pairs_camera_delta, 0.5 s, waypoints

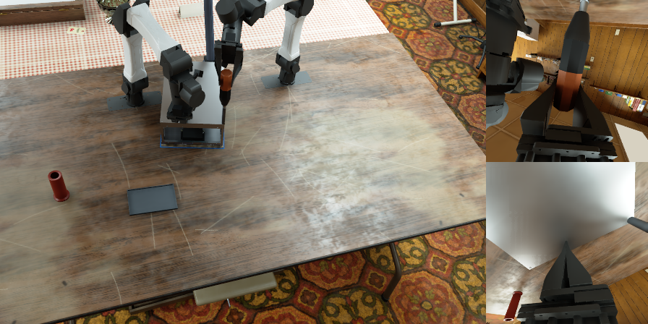R -175 -149 1615, 3 67 74, 98 14 -17, 0. L -51 -238 1476, -11 94 -33, 99 12 1, 34. Camera 2071, 9 -62 -78

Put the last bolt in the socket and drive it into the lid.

R: position x=+1 y=+0 z=+1 rotation rx=+0.9 ry=-0.1 rz=-0.2 | L: position x=+1 y=+0 z=+1 rotation rx=+0.1 ry=-0.1 rz=-0.1 grip=-10
